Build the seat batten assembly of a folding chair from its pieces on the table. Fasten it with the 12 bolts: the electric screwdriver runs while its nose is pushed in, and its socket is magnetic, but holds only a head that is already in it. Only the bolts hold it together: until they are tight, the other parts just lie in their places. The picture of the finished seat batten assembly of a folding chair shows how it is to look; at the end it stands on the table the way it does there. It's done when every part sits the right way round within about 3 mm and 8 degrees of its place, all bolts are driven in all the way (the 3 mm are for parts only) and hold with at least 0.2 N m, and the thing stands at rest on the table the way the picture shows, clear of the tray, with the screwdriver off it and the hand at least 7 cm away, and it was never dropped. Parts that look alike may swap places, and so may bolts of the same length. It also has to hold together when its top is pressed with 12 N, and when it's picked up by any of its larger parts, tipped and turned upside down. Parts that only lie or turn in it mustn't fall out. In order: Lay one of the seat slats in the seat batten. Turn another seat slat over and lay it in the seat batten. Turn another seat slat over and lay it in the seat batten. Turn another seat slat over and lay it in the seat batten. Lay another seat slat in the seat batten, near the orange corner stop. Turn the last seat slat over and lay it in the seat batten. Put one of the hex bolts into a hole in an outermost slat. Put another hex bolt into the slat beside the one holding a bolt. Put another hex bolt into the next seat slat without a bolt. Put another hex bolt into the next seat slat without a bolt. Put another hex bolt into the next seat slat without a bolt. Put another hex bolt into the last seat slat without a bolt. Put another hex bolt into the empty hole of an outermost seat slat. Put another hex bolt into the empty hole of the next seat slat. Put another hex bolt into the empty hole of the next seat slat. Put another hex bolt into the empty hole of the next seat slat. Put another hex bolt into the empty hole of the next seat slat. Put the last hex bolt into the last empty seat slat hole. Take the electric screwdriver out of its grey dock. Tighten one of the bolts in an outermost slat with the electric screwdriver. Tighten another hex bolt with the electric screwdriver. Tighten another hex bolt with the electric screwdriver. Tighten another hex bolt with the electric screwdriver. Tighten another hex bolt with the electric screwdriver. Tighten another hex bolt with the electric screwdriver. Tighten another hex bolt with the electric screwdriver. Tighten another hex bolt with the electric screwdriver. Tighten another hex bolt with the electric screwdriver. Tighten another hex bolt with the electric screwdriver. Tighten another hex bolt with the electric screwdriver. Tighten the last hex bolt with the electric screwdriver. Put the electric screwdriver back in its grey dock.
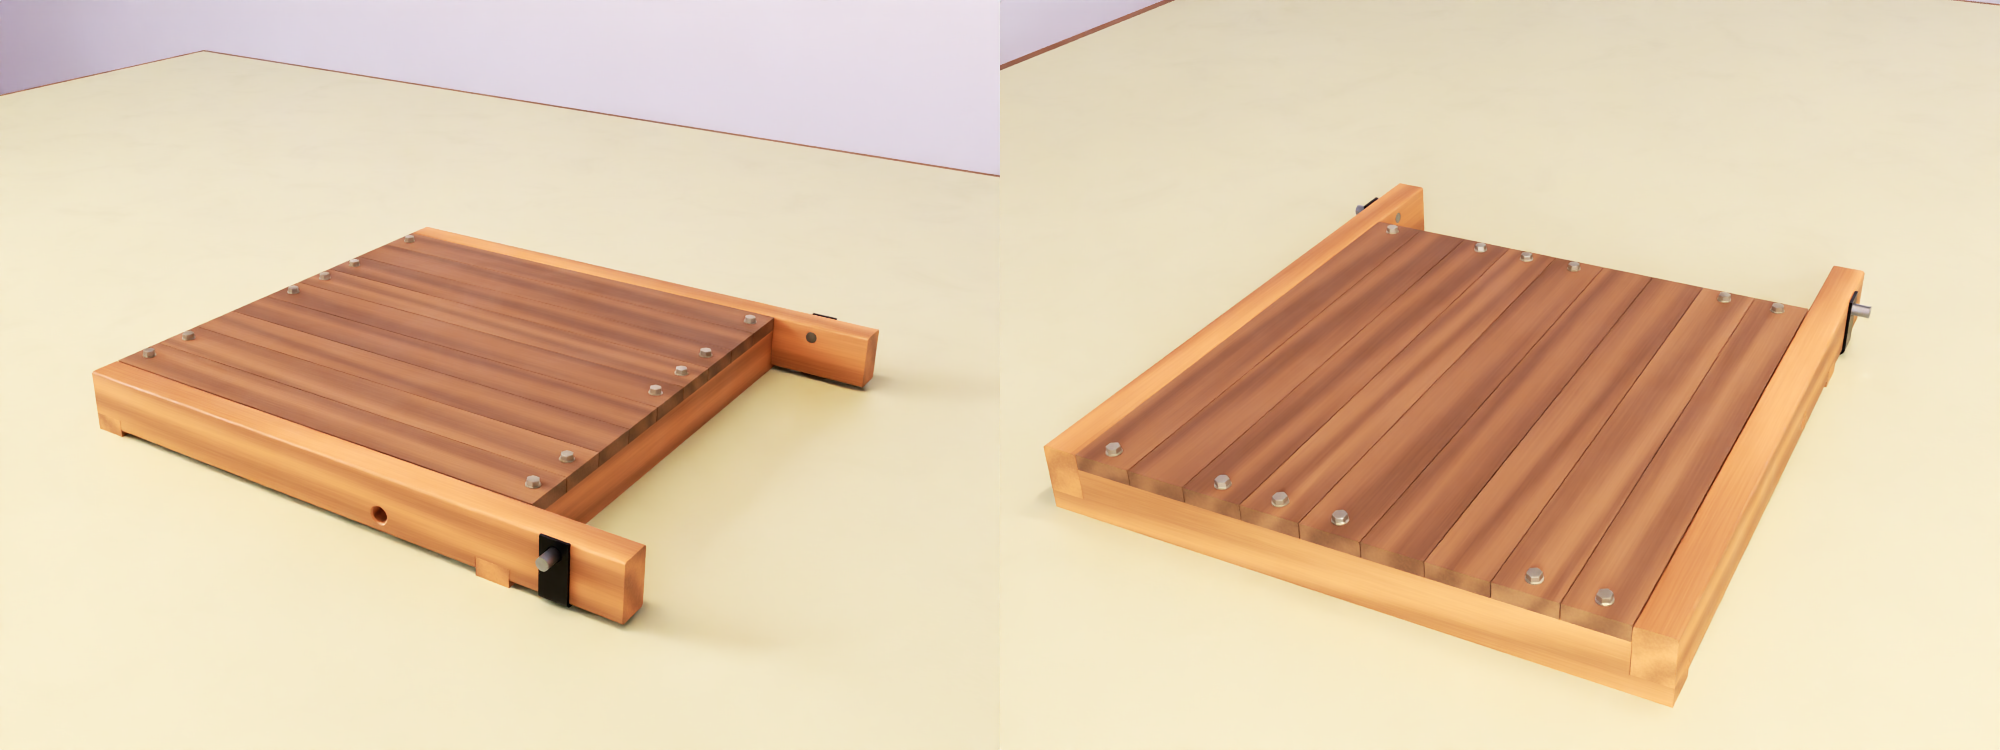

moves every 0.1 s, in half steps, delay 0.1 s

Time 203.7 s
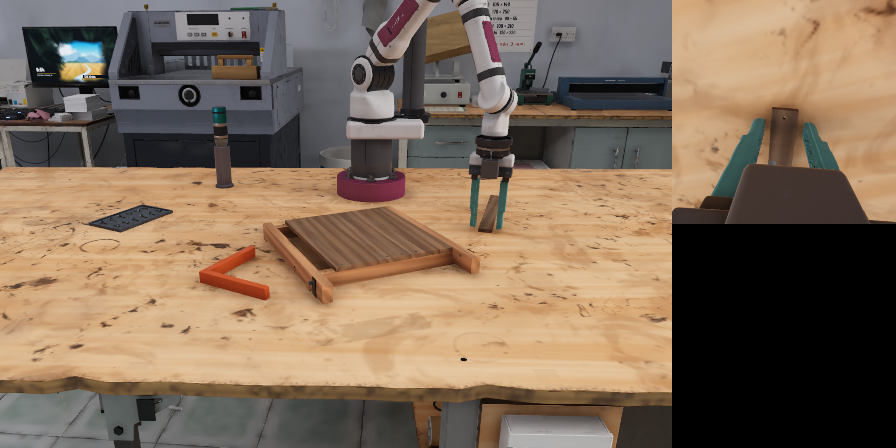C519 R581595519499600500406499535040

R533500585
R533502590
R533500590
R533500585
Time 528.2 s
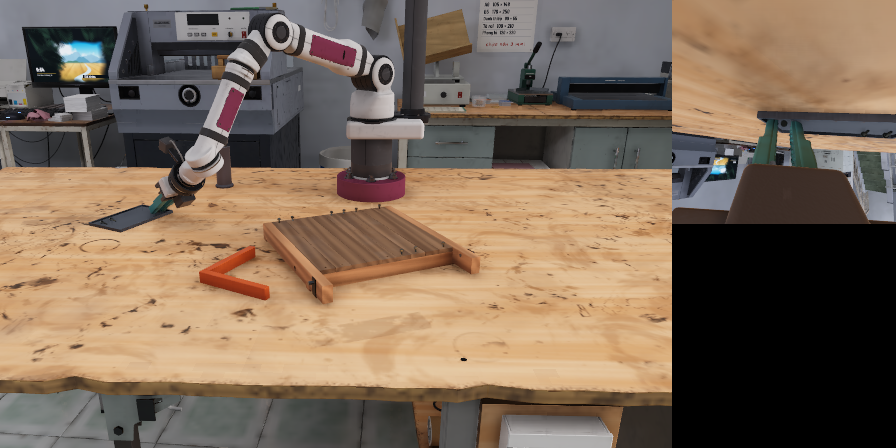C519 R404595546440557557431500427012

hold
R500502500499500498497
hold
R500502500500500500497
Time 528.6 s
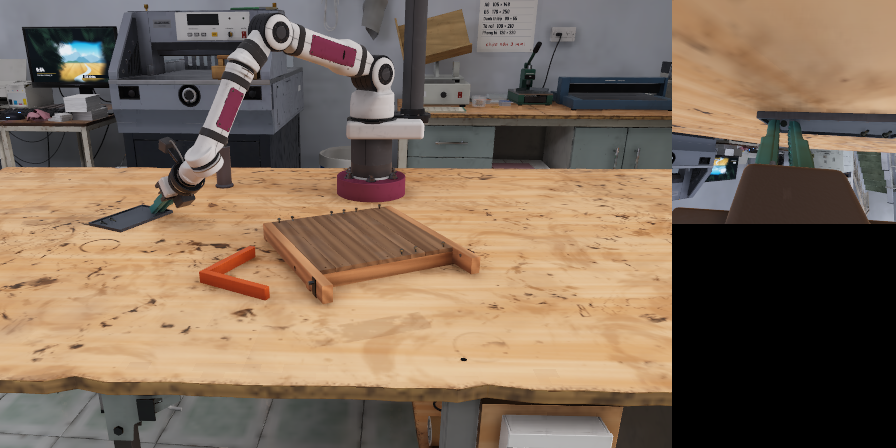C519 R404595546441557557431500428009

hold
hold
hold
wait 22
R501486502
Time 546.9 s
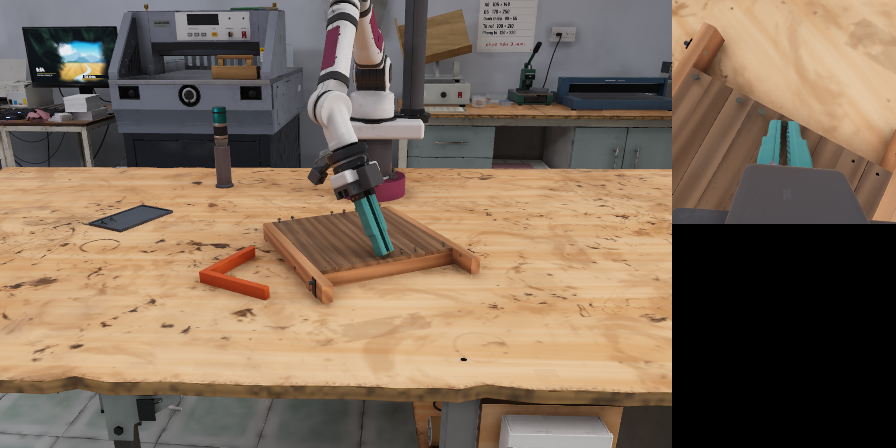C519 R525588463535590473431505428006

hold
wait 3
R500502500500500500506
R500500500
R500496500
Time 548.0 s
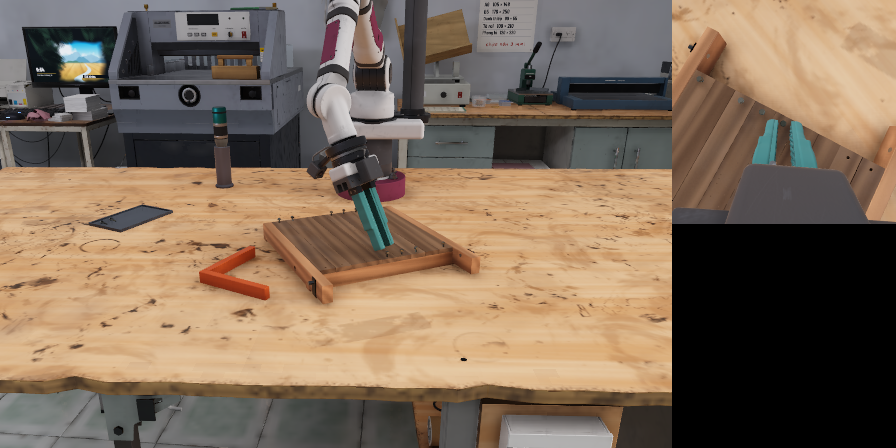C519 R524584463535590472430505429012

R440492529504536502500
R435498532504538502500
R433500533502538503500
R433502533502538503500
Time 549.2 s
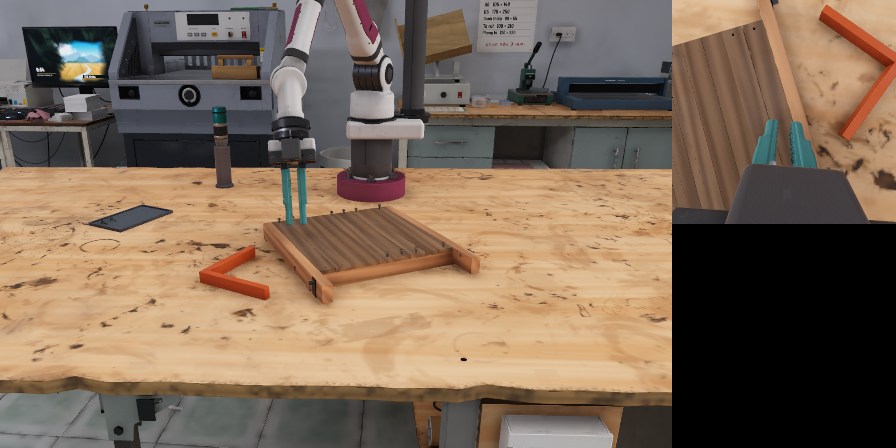C519 R485581482504592462400505501012

R433502533505538501500
R433502533505538501500
R433502533504540500500
R434502535504540500500
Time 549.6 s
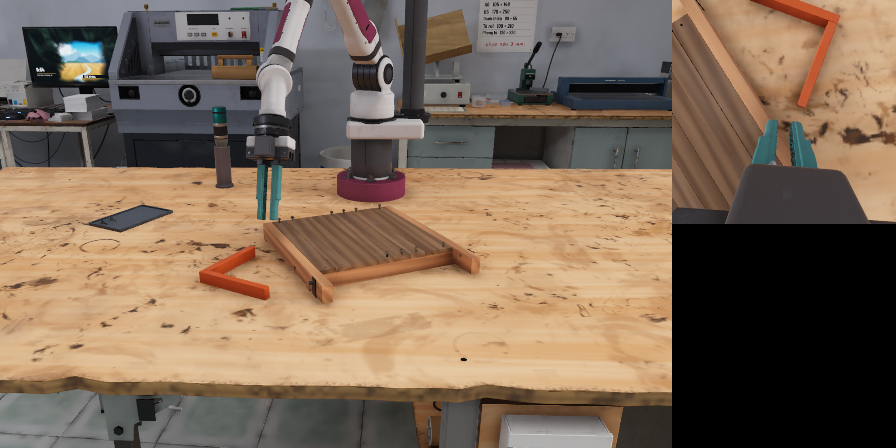C519 R472581489493593465404504528012

R434502535505540501500
R433502533504540502500
R433502533503540501500
R433502533504540500500
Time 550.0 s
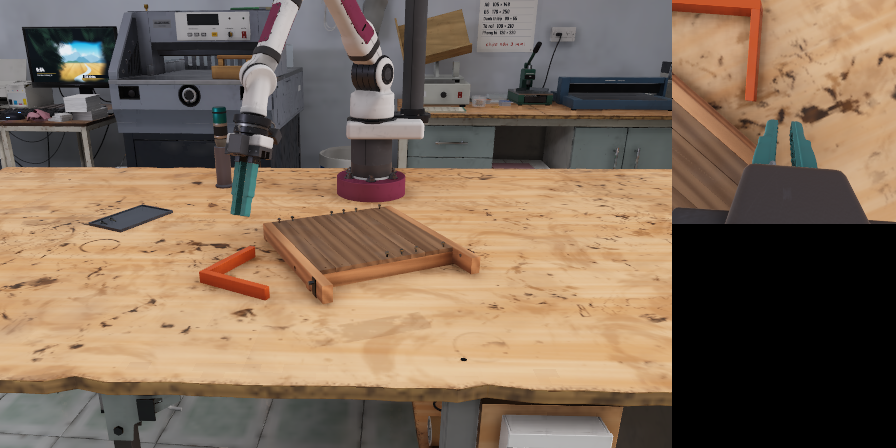C519 R458581496485594471416503554012

R433502533504540500500
R432502534504540500500
R432500534504538500500
R433500533504538500500
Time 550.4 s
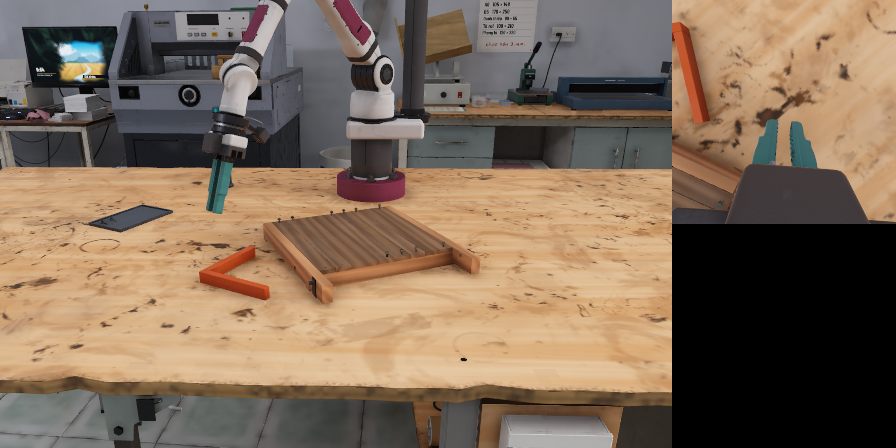C519 R444582503479595478435503576012

R433502533502540499500
R433502533502540499500
R433500533503540498500
R433500533503540498500
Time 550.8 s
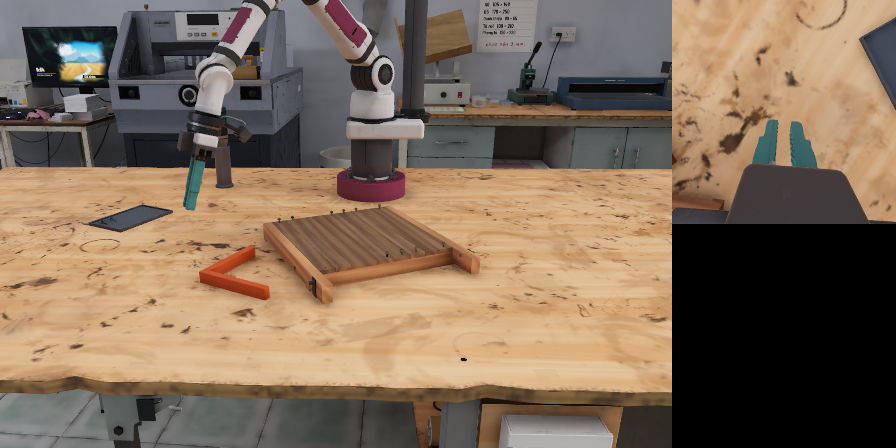C519 R430582510476596486458502591012

R432500534502540499500
R432502534502538499500
R433500533502538499500
R433500533502540499500
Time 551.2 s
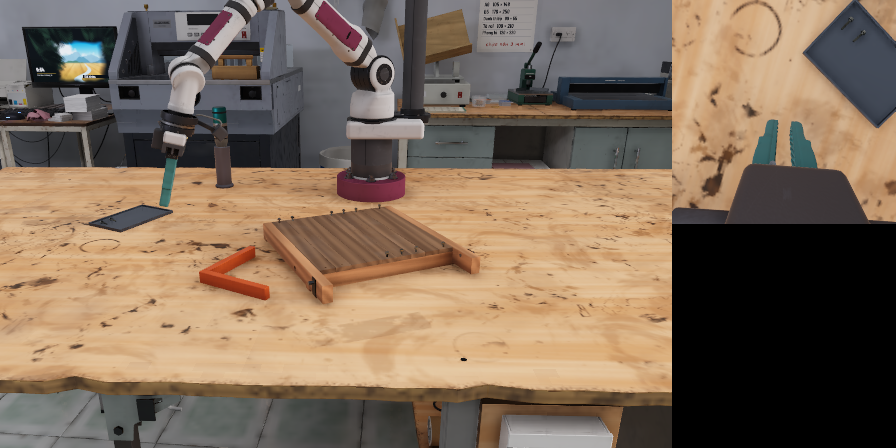C519 R417582517475597495485502599012

R433500533502540499500
R432502531502540499500
R432500531502540499500
R433500533502538499500
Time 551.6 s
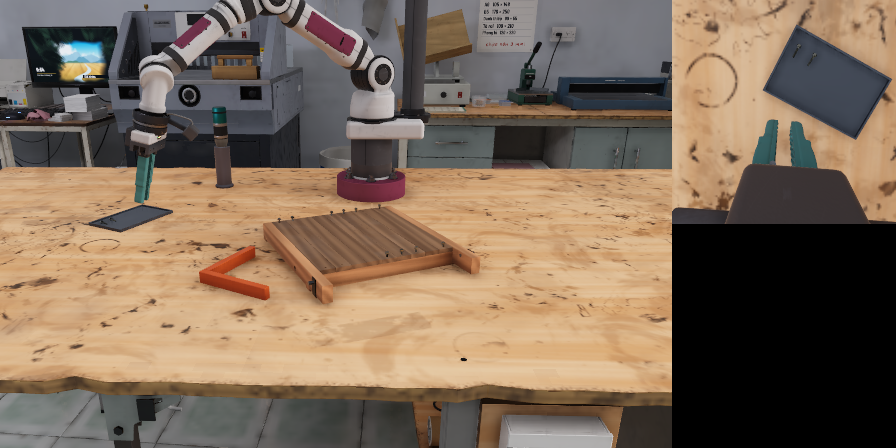C519 R403582524477597503514500599012

R433502533499538498500
R435504532499538498500
R444518527500532500500
R452534522500526500500
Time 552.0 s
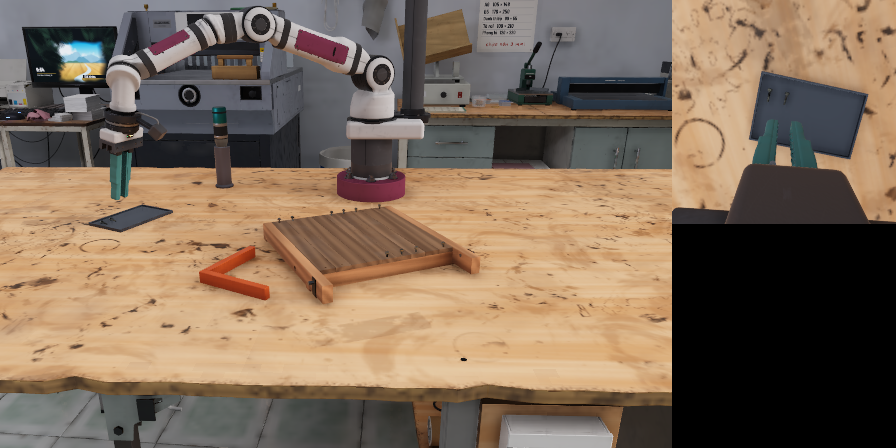C519 R390582531481598509541500591012

R469542514
R485542507501506502500
R496528500
hold
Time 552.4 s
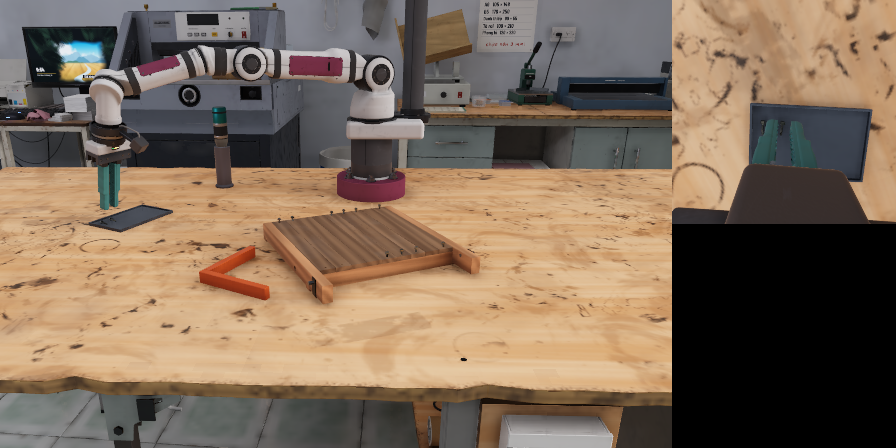C519 R383590534483598511552499586012

hold
hold
hold
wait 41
R498502501502500503500
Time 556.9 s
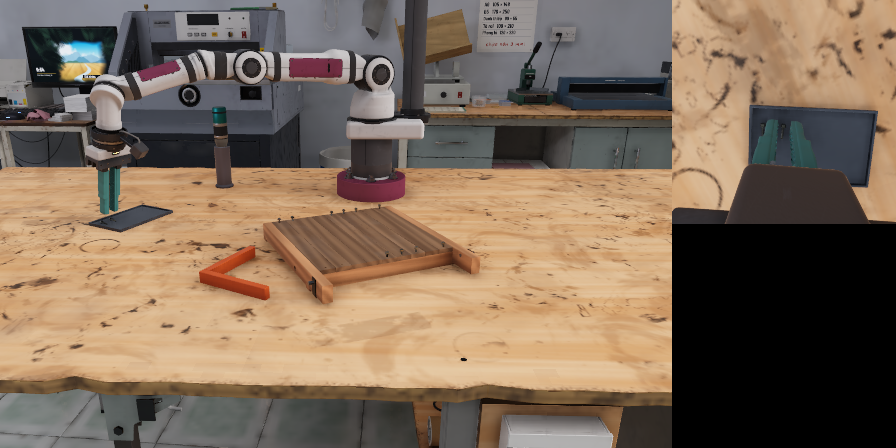C519 R383591534483598511552499585012

R498504501504500507500
R498508501508502514500
R498510501512504521500
R498510501512504521500
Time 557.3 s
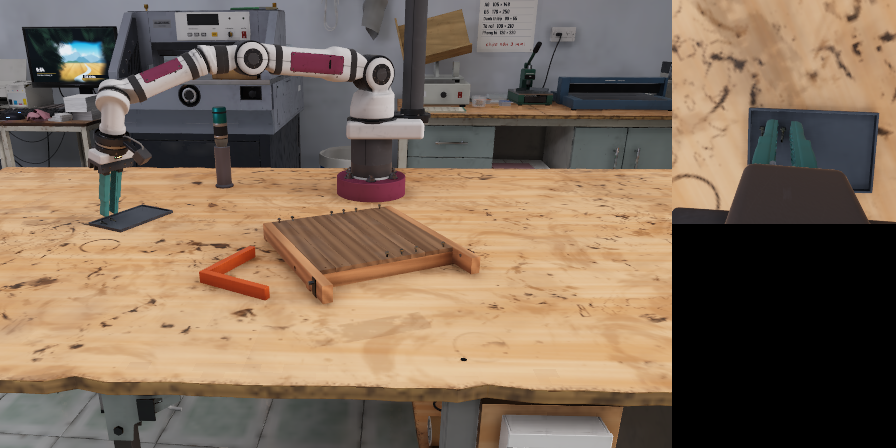C519 R383593534476596516553499585012

R498510501510502517500
R498510501506502510500
R500512500
hold
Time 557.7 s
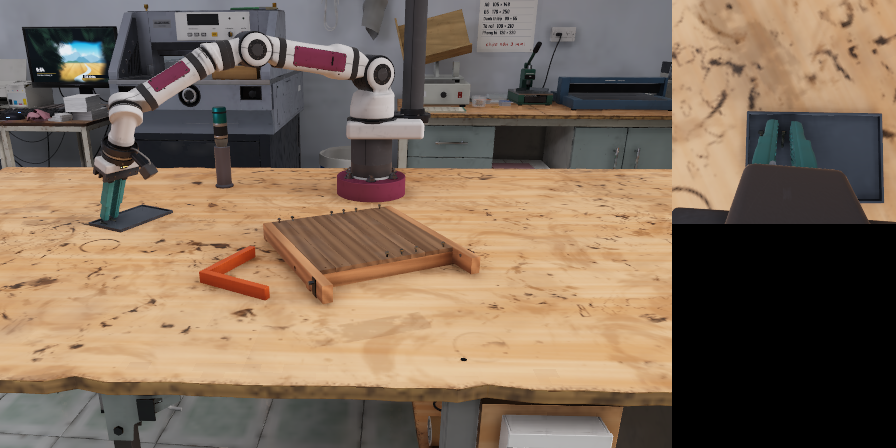C519 R382595534466591522555500584012

R500504500500500500497
hold
R500502500500500500497
hold
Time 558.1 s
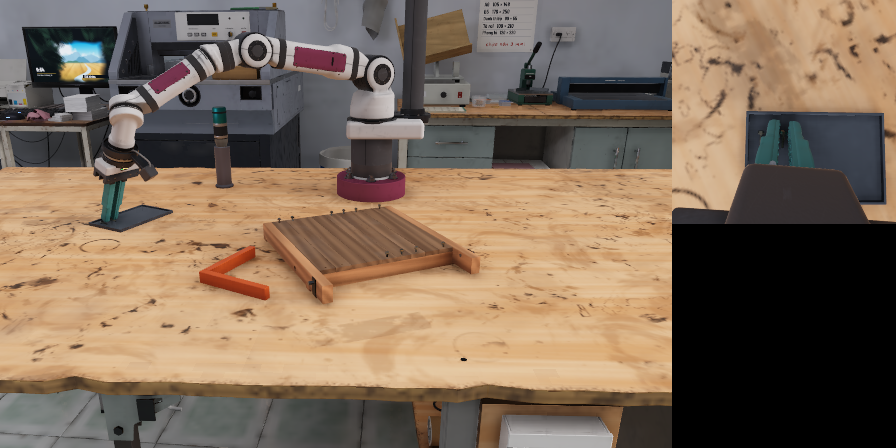C519 R382595534466591522555500584007

hold
hold
R500502500500500500497
hold
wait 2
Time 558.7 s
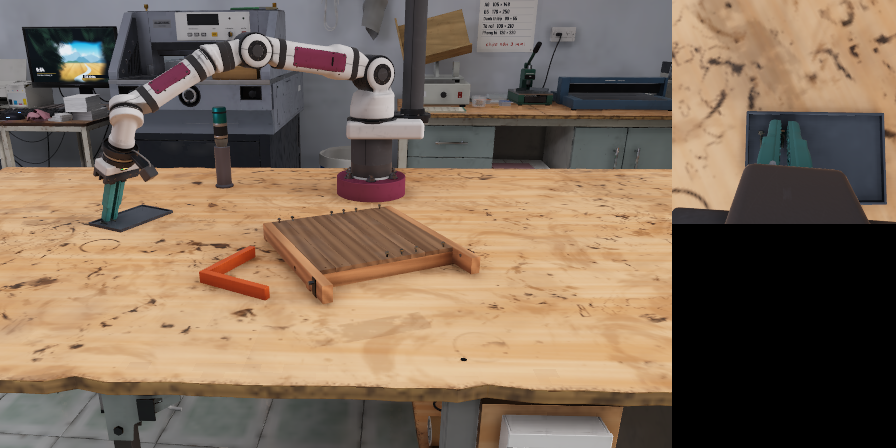C519 R382595534466591522555500584006

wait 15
R500490500
R501468502
R517450497500496500500
R541444487500490500500
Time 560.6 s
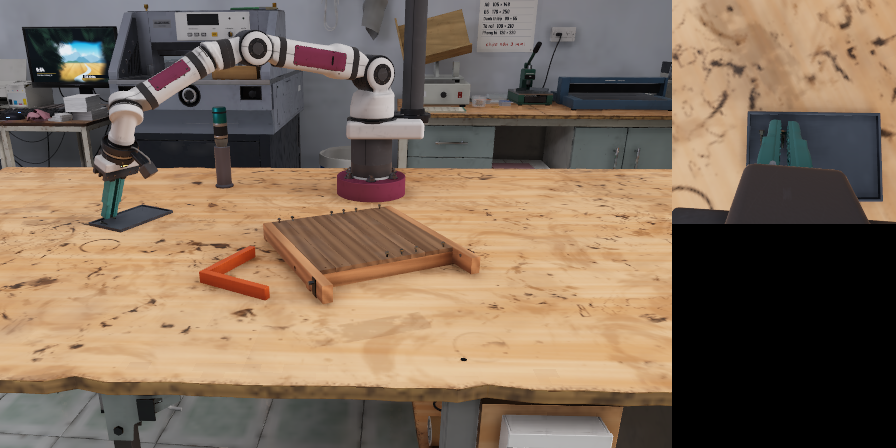C519 R383592534466591522555500584006

R571456478499484498500
R594478474501480497500
R605492472502478499500
R608498470502478499500
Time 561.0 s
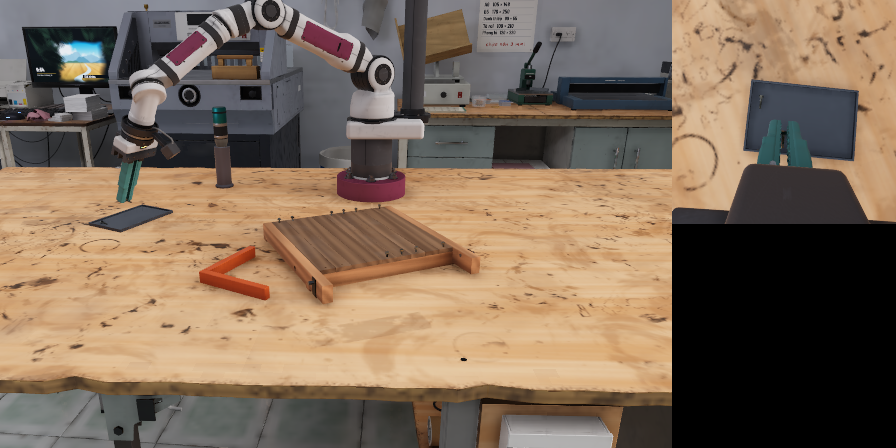C519 R396584530463591518545500589006

R608498470501478497500
R605498470500476496500
R605498470500476496500
R606498471501478497500
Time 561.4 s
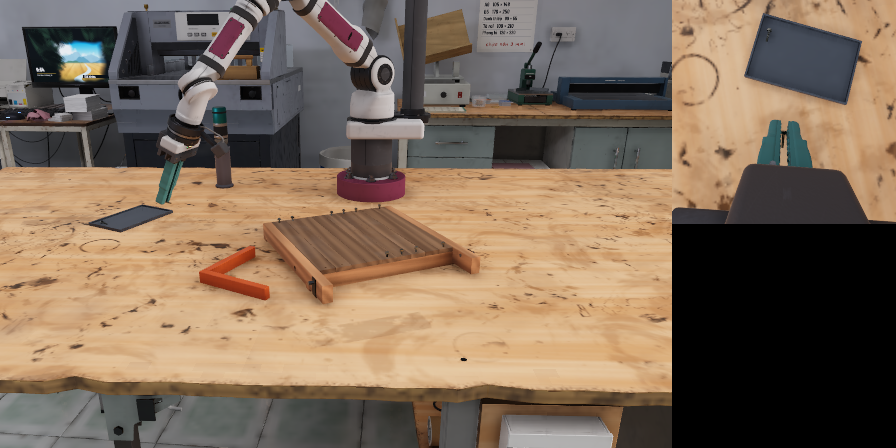C519 R418583524460591512529500596006

R606498471501478497500
R606500471501476497500
R608500470501476497500
R608500470501476497500
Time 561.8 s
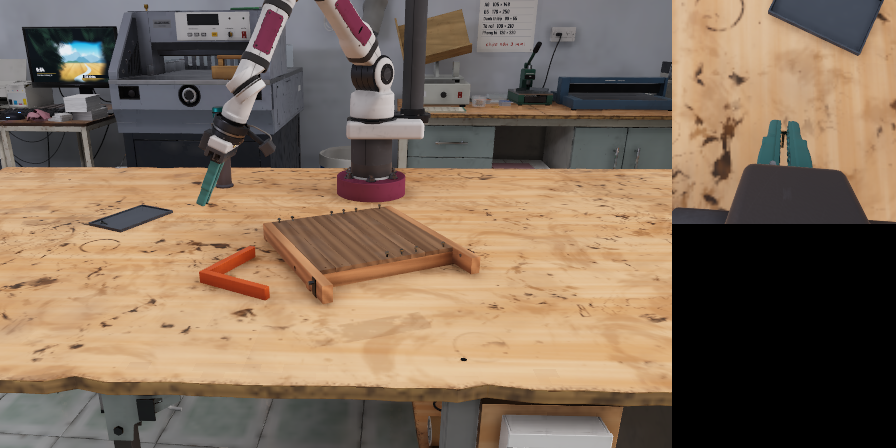C519 R439582518459591505513500599006

R606498471501476497500
R605498470501476497500
R605500470501478497500
R606500471501476497500
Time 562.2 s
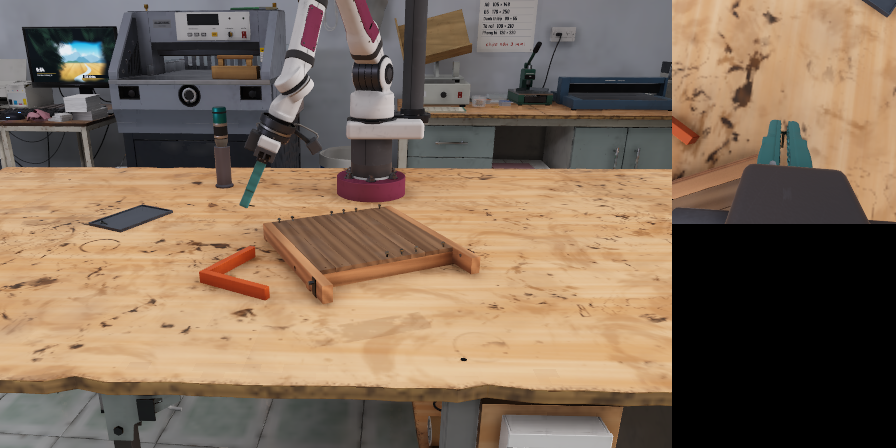C519 R461581512458591499496499600006

R606500471500476496500
R607500468500476496500
R590514474499480498500
R560534483499486498500
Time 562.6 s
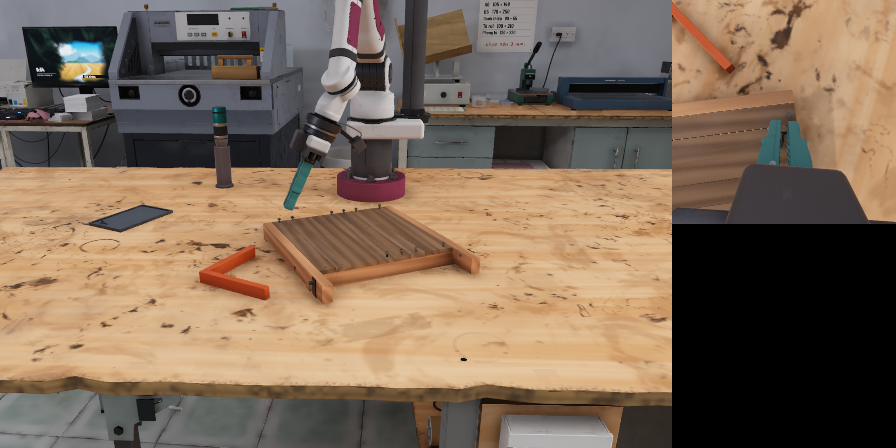C519 R484581505460591492479499598006

R530538491
R512530497
R503516501
R502506499499498498506
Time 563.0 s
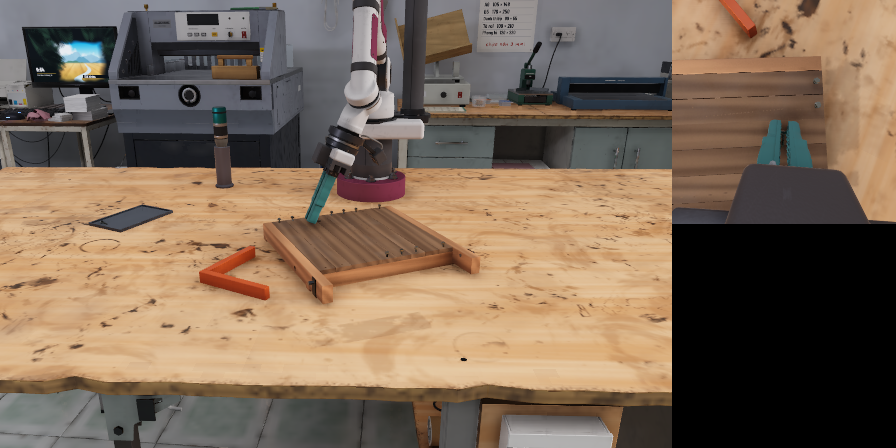C519 R492587503460591490473499596006

hold
hold
hold
R498502501
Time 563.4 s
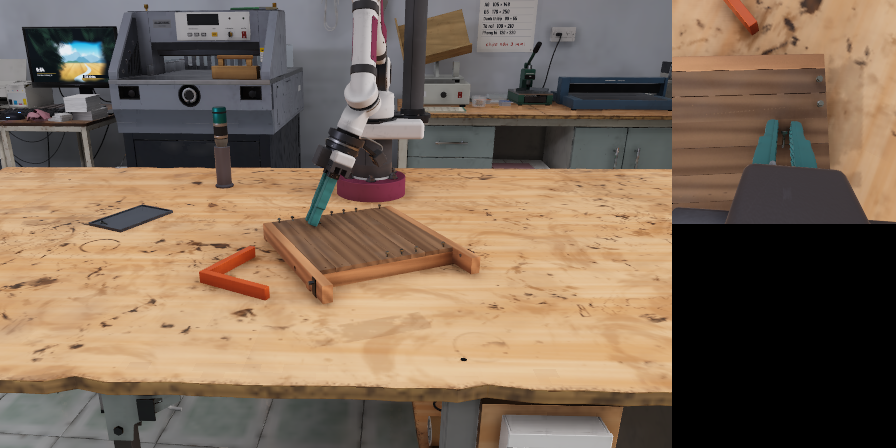C519 R492588503461591489472500596012

hold
hold
hold
hold
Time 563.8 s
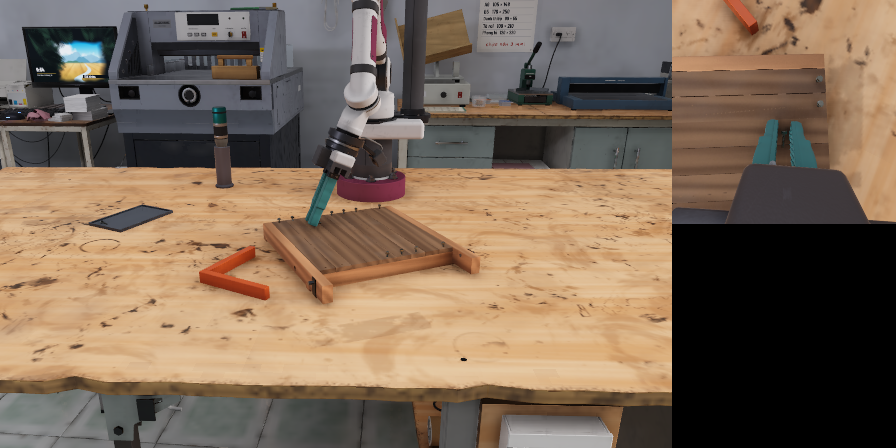C519 R492588503461591489472500596012

hold
hold
hold
hold
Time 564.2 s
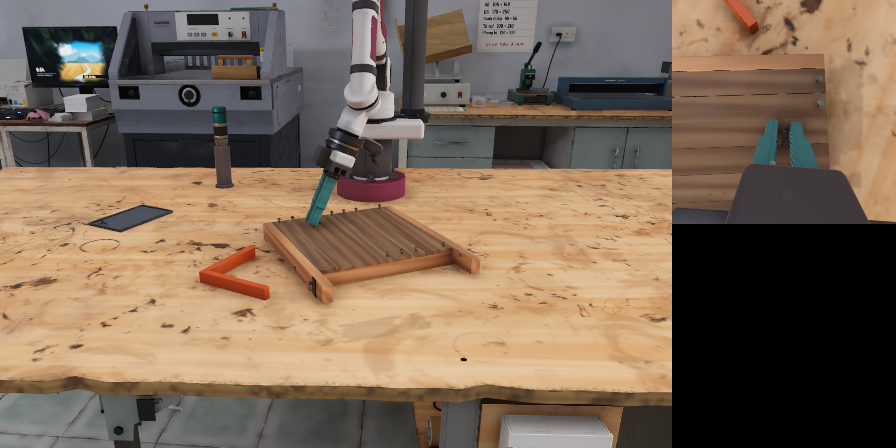C519 R492588503461591489472500596012

hold
hold
hold
hold
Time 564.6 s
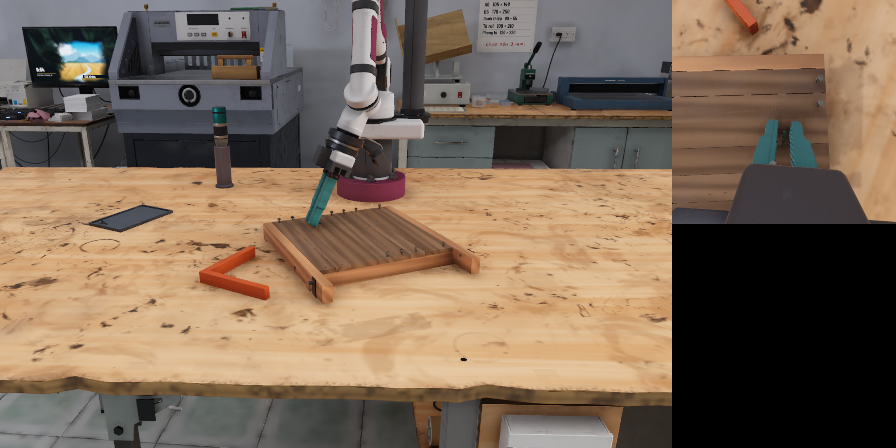C519 R492588503461591489472500596012

hold
hold
hold
hold
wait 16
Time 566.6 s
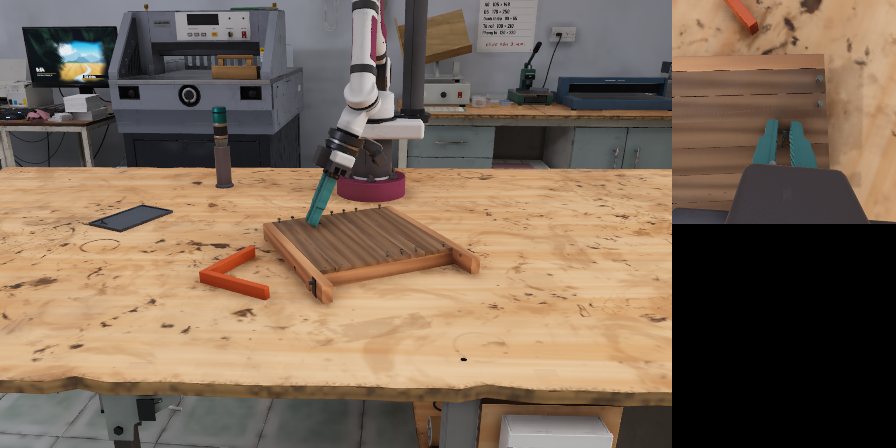C519 R492588503461591489472500596012

hold
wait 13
R500494500502500499500
R500486500503500493500
R500486500504502488500
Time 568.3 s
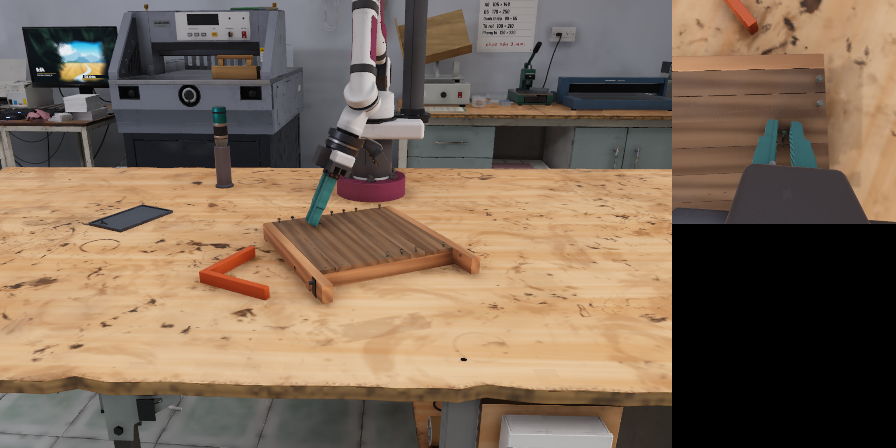C519 R492587503461592489472500596012

R500492500506500483500
R501496497507500480500
R501498497505500478500
R500498500505500478500
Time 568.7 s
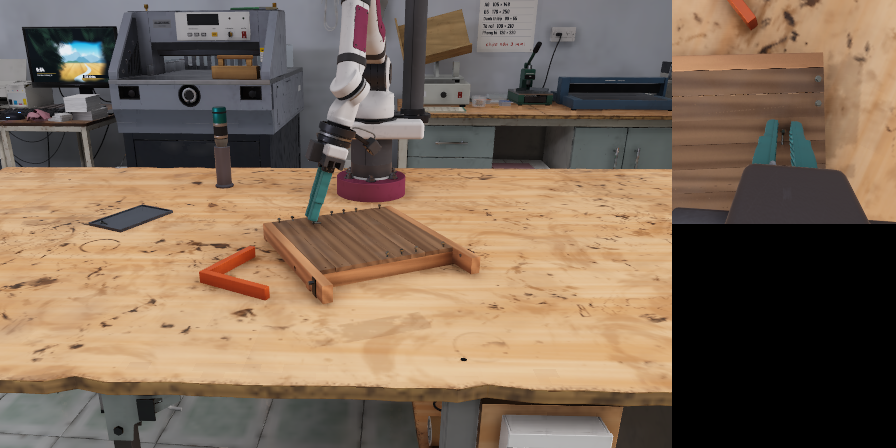C519 R492585503472596493473499596012

R500498500505500478500
R500500500508498474500
R500500500509498472500
R503500501509500469500
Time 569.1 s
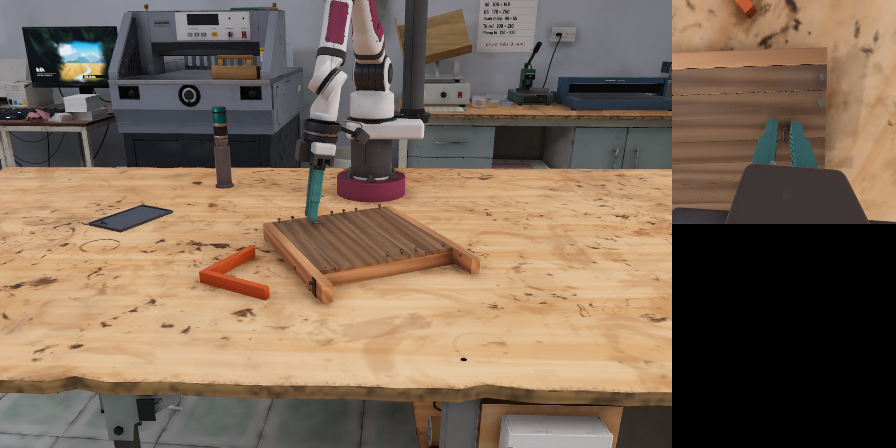C519 R492585503489599497473499596012

R503498501510500466500
R500498500511498463500
R500498500511498463500
R502498499509500464500
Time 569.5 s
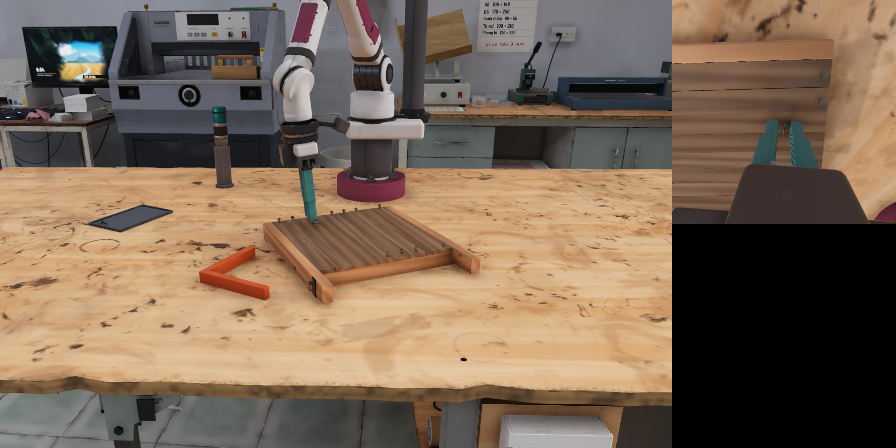C519 R492585503513599505472499596012

R502498499509500464500
R500498500511498463500
R501500502511498463500
R501500502511500463500
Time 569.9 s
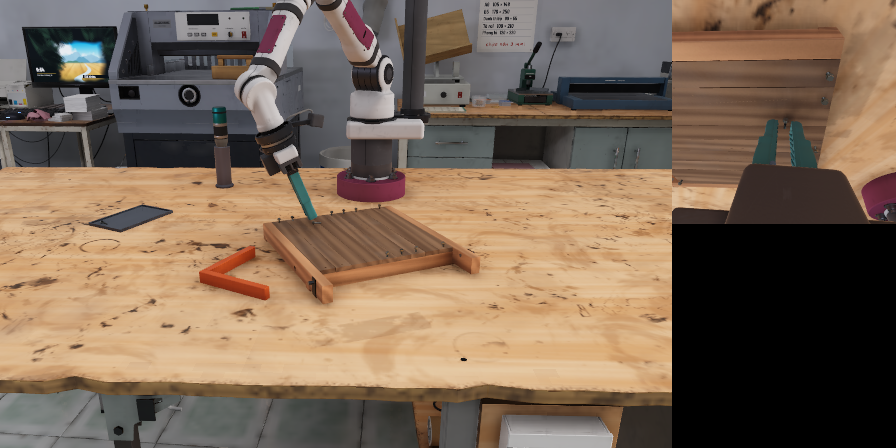C519 R492585503539591512471499596012

R501500502512500465500
R501498502512500465500
R500498500509500464500
R502500499510500466500
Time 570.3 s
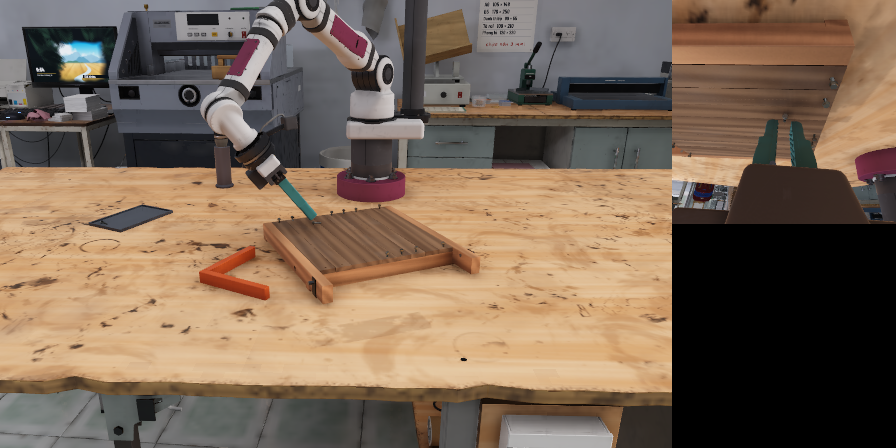C519 R493584503561577520471499596012

R503500501509500469500
R503500501506500475500
R500500500504502484500
R500500500504502491500
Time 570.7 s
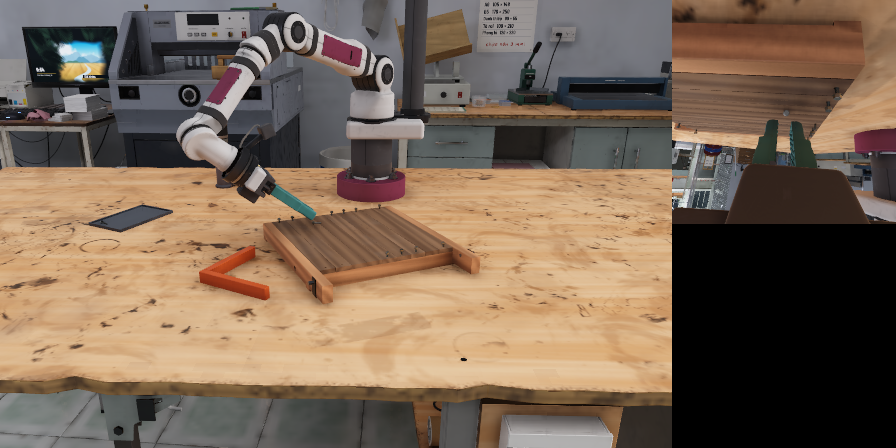C519 R493584503576560524470500595012

hold
hold
hold
hold
hold
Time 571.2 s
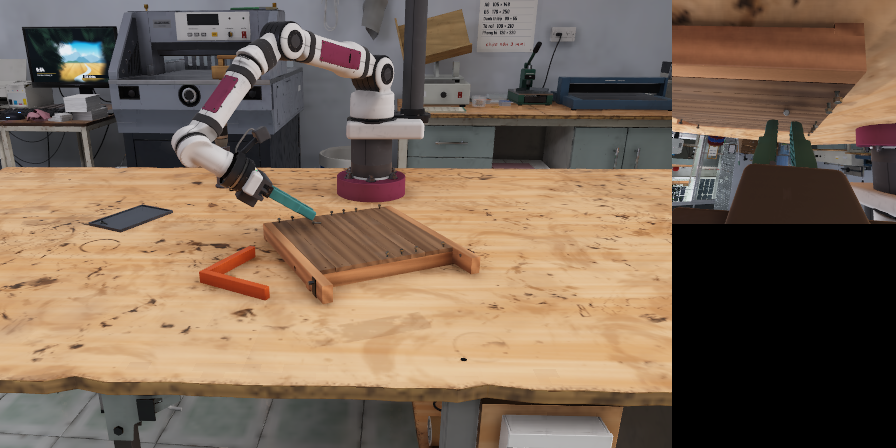C519 R493584503579557524471499596012

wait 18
R504506502
R510516505500498500500
R510518505
R504514502
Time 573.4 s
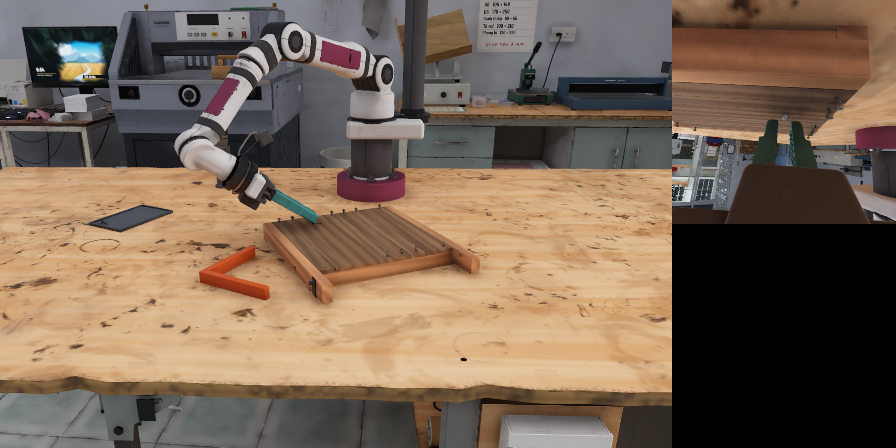C519 R494586504579557525470499595012

R501508502
R500504500498500501497
hold
hold
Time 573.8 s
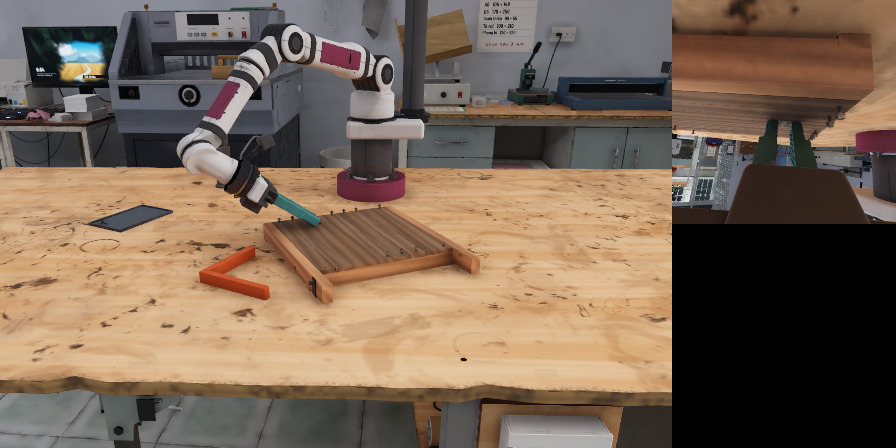C519 R495588504578557525470500596009

R500502500500500500497
hold
hold
hold
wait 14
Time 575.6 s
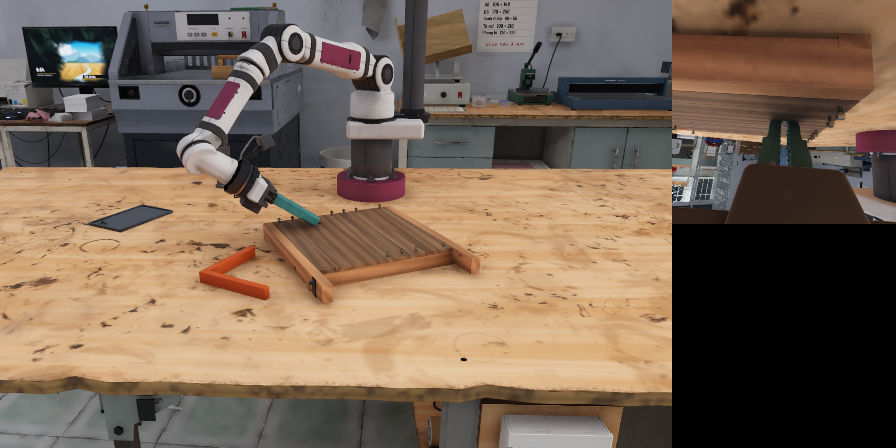C519 R495588504579557525470500596006

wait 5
R500490500
R500470500499500503500
R503456489496500509500
R507452473493500520500
R510462462492500530500
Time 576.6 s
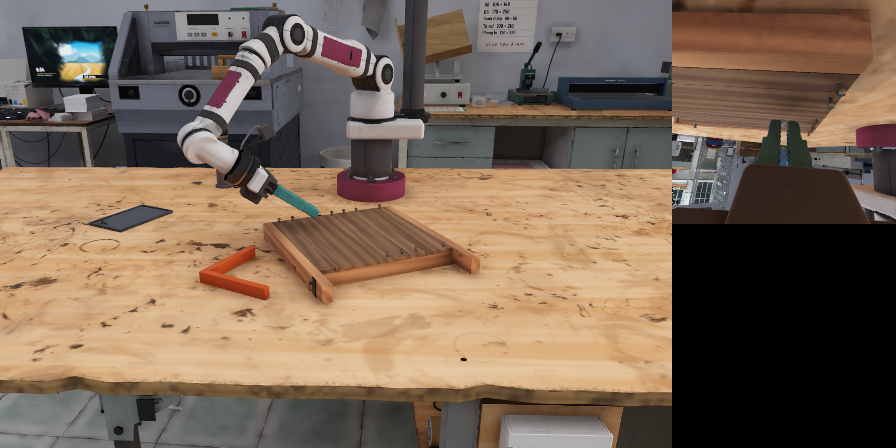C519 R495583503577559524470500596006

R513480455490500534500
R514494454488500535500
R512500453488500538500
R512500453488500538500
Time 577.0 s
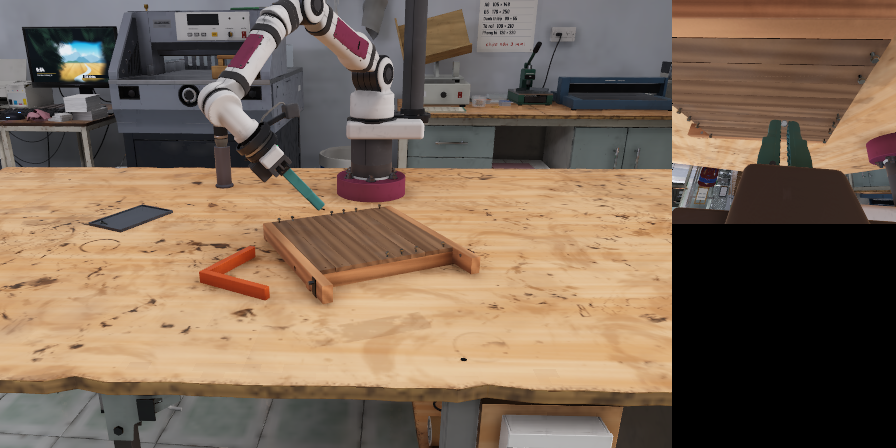C519 R497577494561577519470499596006

R513500452488500538500
R512500453488500538500
R512500453488500538500
R512500453487500536500
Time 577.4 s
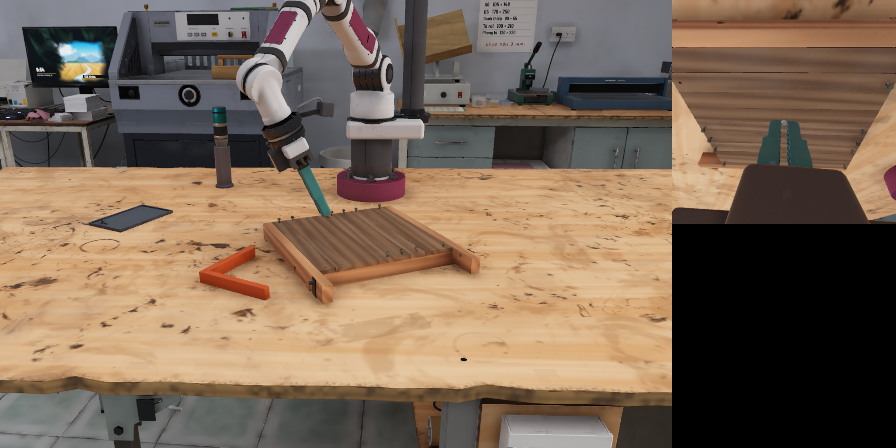C519 R500578484537592512470499595006

R514500454487500536500
R513498452486502539500
R512500453486502539500
R512500453487500536500
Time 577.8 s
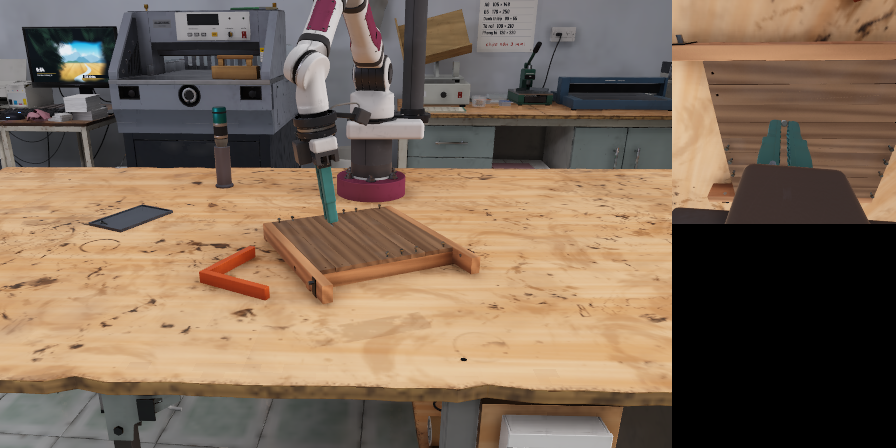C519 R502578475510599504471500596006

R512500453487500536500
R513500452488500538500
R514502454488500538500
R513506455488500538500
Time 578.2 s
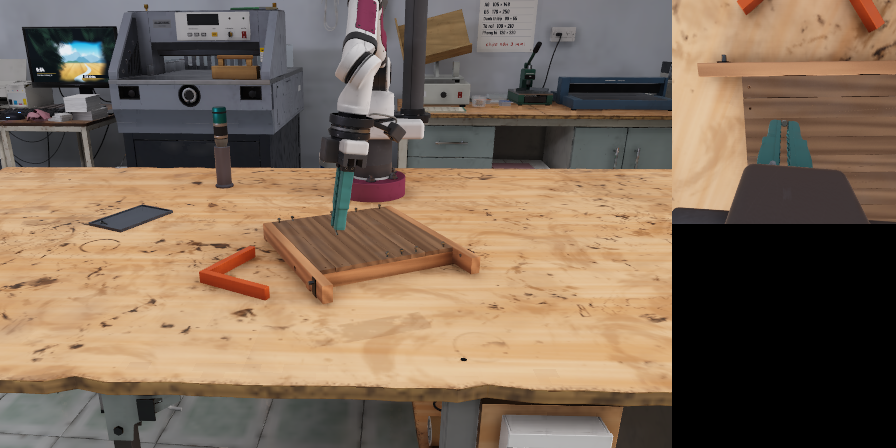C519 R505577465484599495471500596006

R511514456488500535500
R510524466490500527500
R505534481493500516500
R500530493497500507500
